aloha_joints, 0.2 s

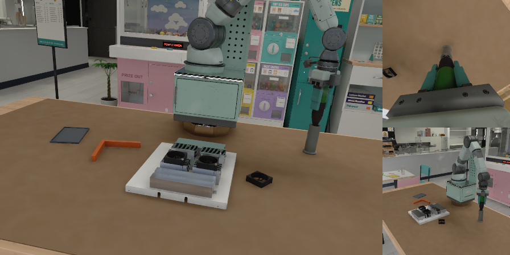R joints -73 35 5 114 -5 31 35, 103 396 176, 0 0 -100, -72 69 0, 37. Camera 1210 152 428, -93 -17 -33, -20 98 7
[-1.273, 0.613, 0.079, 1.990, -0.093, 0.544, 0.607, 0.39]

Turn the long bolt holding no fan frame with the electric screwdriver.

[-1.262, 0.518, 0.094, 1.970, -0.081, 0.658, 0.598, 0.00]
